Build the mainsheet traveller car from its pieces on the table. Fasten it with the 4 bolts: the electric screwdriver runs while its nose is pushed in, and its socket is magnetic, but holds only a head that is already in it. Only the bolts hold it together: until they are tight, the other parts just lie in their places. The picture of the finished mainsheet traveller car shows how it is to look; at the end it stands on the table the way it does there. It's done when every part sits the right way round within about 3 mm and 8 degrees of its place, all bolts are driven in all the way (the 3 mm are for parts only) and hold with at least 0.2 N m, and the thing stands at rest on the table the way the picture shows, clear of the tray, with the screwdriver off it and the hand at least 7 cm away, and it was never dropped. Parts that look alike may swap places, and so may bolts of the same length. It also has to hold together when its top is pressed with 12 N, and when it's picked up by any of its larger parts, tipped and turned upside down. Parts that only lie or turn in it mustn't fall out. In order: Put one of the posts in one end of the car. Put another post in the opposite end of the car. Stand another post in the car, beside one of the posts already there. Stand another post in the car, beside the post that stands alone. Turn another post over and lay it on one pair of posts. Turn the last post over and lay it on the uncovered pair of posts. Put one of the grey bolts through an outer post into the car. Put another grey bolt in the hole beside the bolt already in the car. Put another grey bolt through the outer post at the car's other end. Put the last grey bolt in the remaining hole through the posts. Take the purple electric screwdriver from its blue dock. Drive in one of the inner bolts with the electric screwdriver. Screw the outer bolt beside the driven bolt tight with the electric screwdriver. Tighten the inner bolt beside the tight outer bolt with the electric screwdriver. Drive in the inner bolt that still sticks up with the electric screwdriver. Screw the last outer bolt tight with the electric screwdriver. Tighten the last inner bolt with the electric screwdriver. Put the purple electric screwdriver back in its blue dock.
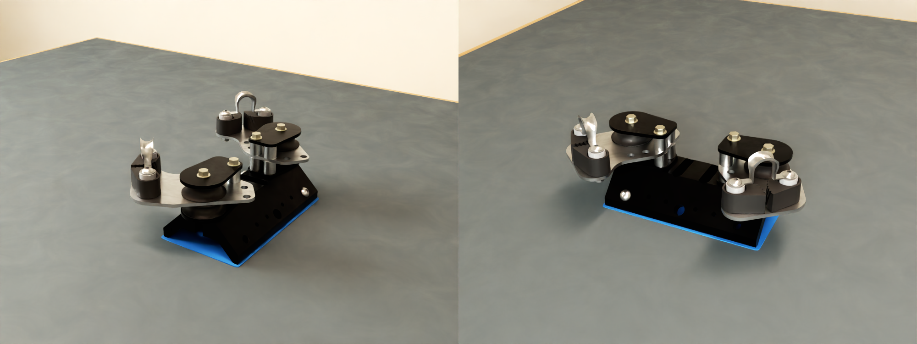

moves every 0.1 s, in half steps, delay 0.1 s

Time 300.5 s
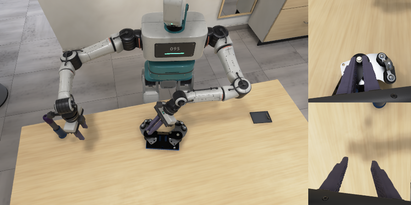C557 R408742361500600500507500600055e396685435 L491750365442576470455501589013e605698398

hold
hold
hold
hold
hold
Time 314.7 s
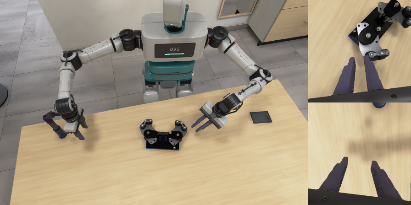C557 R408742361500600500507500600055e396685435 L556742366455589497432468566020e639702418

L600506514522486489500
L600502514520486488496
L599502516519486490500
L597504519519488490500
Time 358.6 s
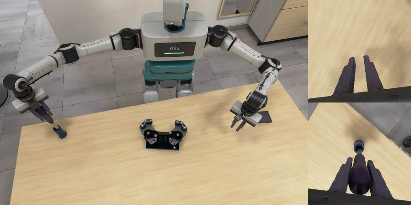C557 R366718374500600500574500567034e394677439 L606742366500600500427500569020e648693427

R577466497
R589474496e497492510
R596480496
R599482495e502486501
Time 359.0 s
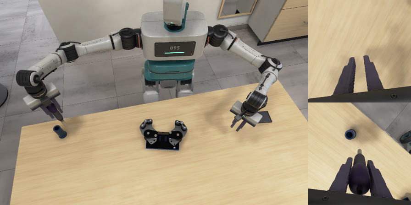C557 R384712373499600500574501567034e393676440 L606742366500600499427500569020e648692427

R598486492
R598486492e507490488
R598490492
R597492490
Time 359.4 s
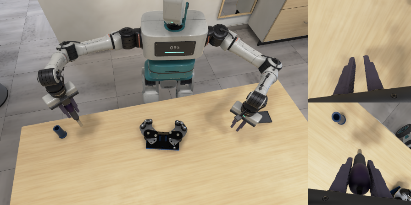C557 R406709372499600500574501567034e394674439 L606742367500600500427500568020e648692427

R596494491e515488472
R595494493e516478475 Le501502498
R595490493e518472471
R596494491
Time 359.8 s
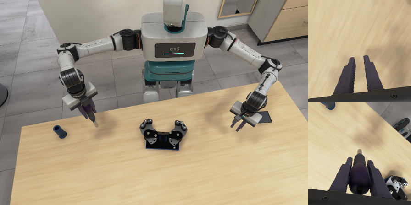C557 R427708370500600500574500567034e397671433 L606742366500600500427500569020e648693427

R597498490e527472463
R599498491
R595496493
R594502495e538482457
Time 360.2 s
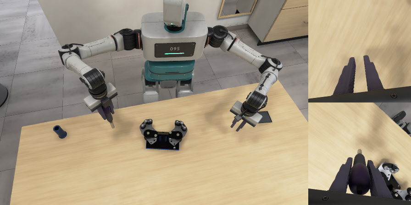C557 R448707368500600500574500567034e403665424 L606742366500600500427500568020e648692427

R594506495
R595506493
R598506492
R599506491
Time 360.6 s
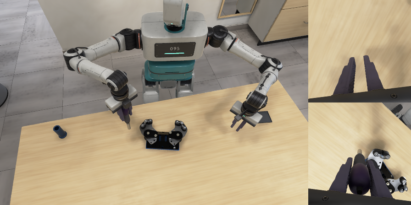C557 R470709367500600500574500567034e413662414 L606742366500600499427500568020e648692427

R599510491
R593516492
R579520493
R564520496
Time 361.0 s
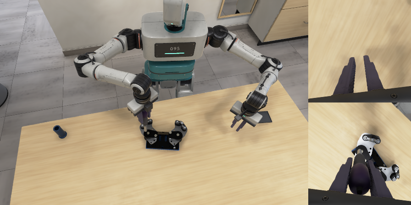C557 R491712365500600500574500567034e427661404 L606742366500600500427500568020e648692427

R542516498e528496486
R521512500
R507504499
R502500501
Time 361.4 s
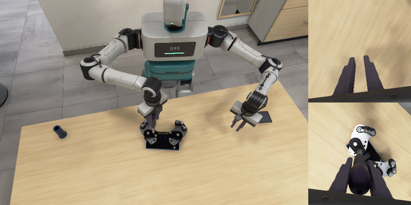C557 R499716364500600500574500567034e434661400 L606742366500600499427500569020e648692427

hold
hold
hold
hold
hold
hold
hold
hold
hold
hold
hold
R500498500
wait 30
R502498496
R506500494499502502500
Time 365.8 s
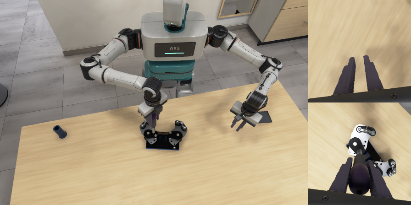C557 R499716364500600500574500567034e434661400 L606742366500600500427500568020e648692427

R509502491
R509502489500500500500
R509504489
R507506492
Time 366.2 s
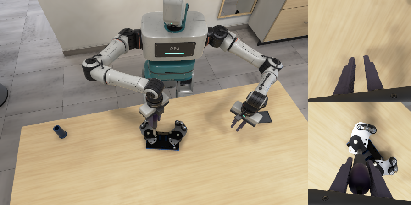C557 R500717362499600500575500566034e436661399 L606742366500600500427500568020e648692427

R505508496
R503510499
R503510499
R500512500
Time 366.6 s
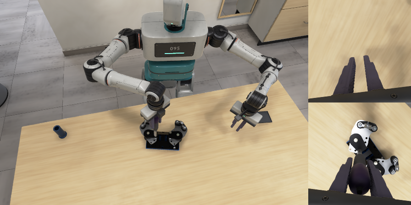C557 R501719361500600500575500566034e437662398 L606742367500600499427500569020e648692427

R498514499
R496512500
hold
R498508504
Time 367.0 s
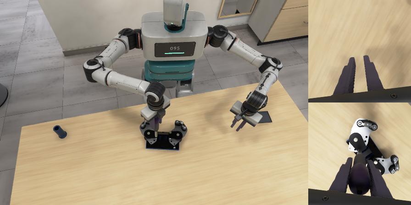C557 R502720361500600499575501566034e437663398 L606742367500600499427500569020e648692427

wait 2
R498506499
R500506500
hold
R498506499
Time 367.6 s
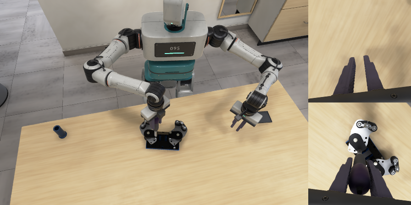C557 R502720361500600500575500566034e437663398 L606742367500600499427500568020e648692427

R498508499
hold
R500508500
hold
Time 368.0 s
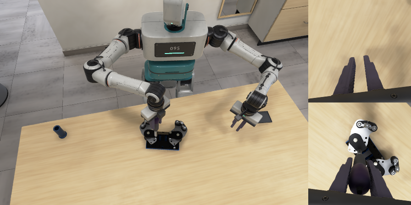C557 R502721361500600500575500566034e437663398 L606742367500600499427500568020e648692427

hold
R497508501
hold
hold
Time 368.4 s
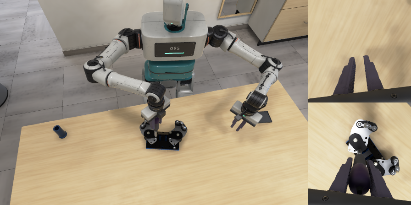C557 R502721362500600500575500566034e437663398 L606742367500600499427500568020e648692427

R500508500
hold
hold
hold
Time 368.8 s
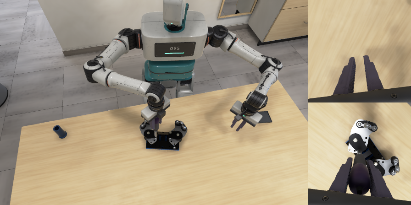C557 R502721362500600500575500566034e437663398 L606742367500600499427500568020e648692427

hold
R498506499
hold
hold
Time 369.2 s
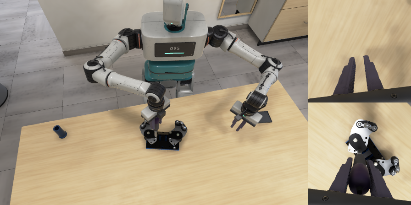C557 R502721362500600500575500566034e437663398 L606742367500600499427500568020e648692427

hold
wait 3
R499506497
hold
R502506501
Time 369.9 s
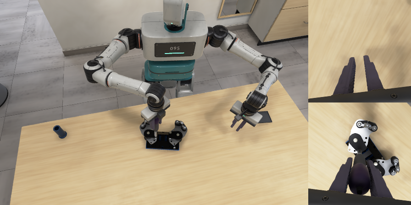C557 R502721361500600500575500566034e437664398 L606742367500600499427500568020e648692427

R501506503
R500506504
R496506503
R496506500
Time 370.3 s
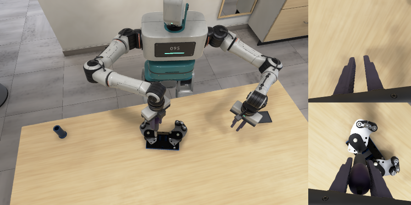C557 R502721362500600499575501566034e437663398 L606742367500600499427500568020e648692427

hold
R496506498
R497506496
R500506496
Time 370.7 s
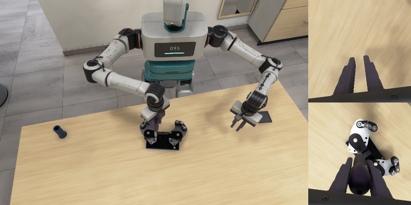C557 R502721361500600500575500566034e436664398 L606742367500600499427500568020e648692427

R501506498
hold
R499504502
hold
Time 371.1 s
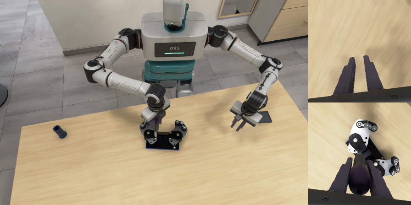C557 R502721361500600500575500566034e437664398 L606742367500600499427500568020e648692427

hold
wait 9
R500500500
R497496501
R491488504
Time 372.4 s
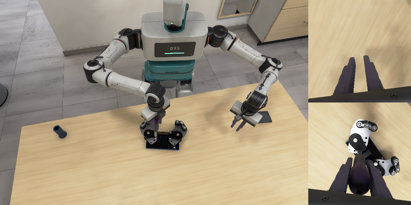C557 R502721362500600500575500566034e437663398 L606742367500600499427500568020e648692427

R482476508
R467468518
R457472524
R457484524500500500500
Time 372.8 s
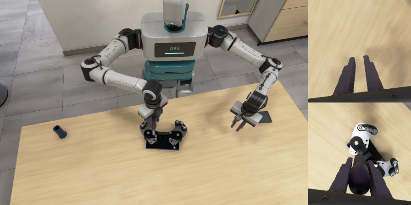C557 R498717364500600500575500566034e433662400 L606742366500600500427500569020e648692427

R460494523
R471498516
R484500507500500500500
R495502502
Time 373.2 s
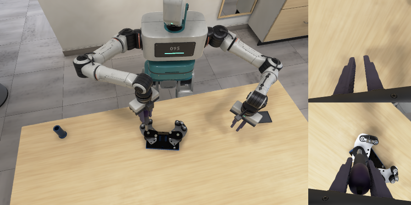C557 R489716368500600499575500566034e425662404 L606742366500600499427500569020e648692427

R498500499
hold
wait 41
R503500499
R504500497
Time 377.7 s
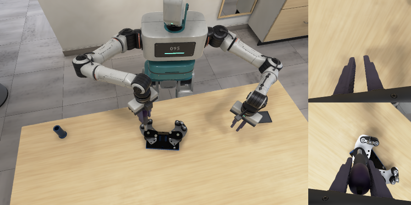C557 R489716368500600500575500566034e424663405 L606742366500600500427500568020e648692427

R507500492
R511500488
R511504488
R509506491
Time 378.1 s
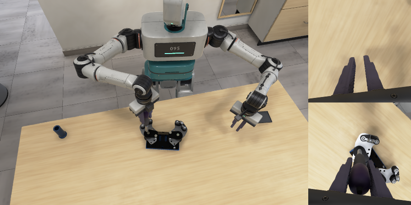C557 R490716367500600500575500566034e426663403 L606742366500600500427500568020e648692427

R506508494
R502508496
R500510500
R500510500
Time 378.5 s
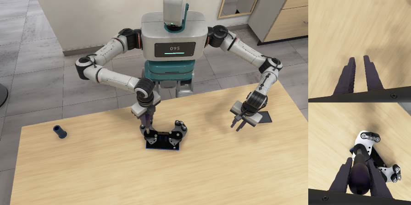C557 R492719365500600500575500566034e427664402 L606742366500600500427500569020e648692427

R500512500
R500512500
R500512500
hold
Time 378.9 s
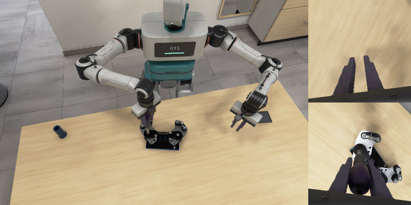C557 R491719365500600499575501566034e427664402 L606742367500600499427500569020e648692427

hold
R499512502
hold
R500512500
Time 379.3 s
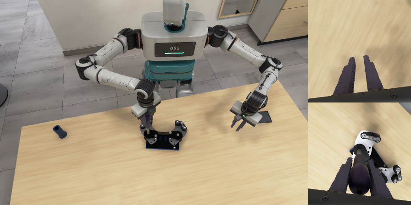C557 R492720365500600499575501566034e427664402 L606742367500600499427500568020e648692427

hold
R500506500
hold
R500508500
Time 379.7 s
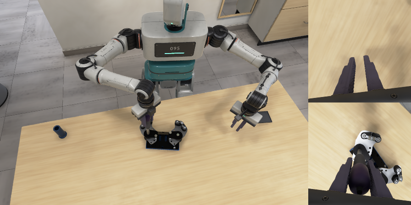C557 R492721365500600499575501566034e427664402 L606742367500600499427500568020e648692427

hold
R500508500
hold
R500508500
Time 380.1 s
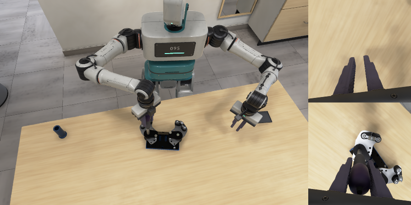C557 R492721365500600499575501566034e427665402 L606742367500600499427500568020e648692427

hold
R500508500
R500510500
hold
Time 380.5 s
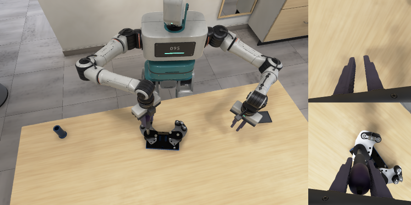C557 R492721365500600499575501566034e427665402 L606742367500600499427500568020e648692427

hold
R500508500
R500510500
hold
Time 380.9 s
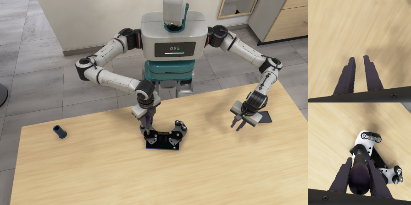C557 R492722365500600499575501566034e427665402 L606742367500600499427500569020e648692427

hold
R498508499
R498510499
hold
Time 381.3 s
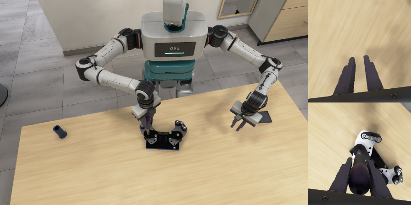C557 R492722365500600499575501567034e427665402 L606742367500600499427500568020e648692427

hold
R500510500
hold
hold
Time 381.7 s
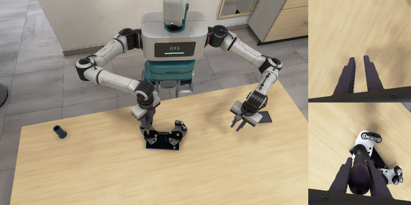C557 R491722365500600499574500567034e427665402 L606742367500600499427500569020e648692427

R500510500
hold
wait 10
R500508500
R500504500
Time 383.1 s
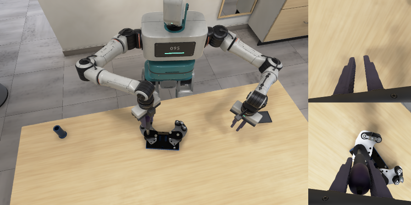C557 R491723365500600499575501566034e427665402 L606742367500600499427500568020e648692427

R500496500
R499488502
R499480502
R500470500
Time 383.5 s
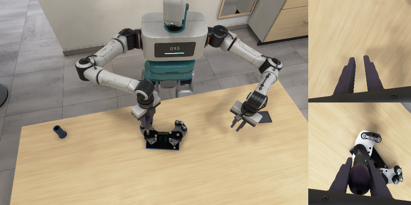C557 R491721365500600499575500566034e427665402 L606742366500600500427500568020e648692427

R508470498
R519480494
R528488490
R536494488
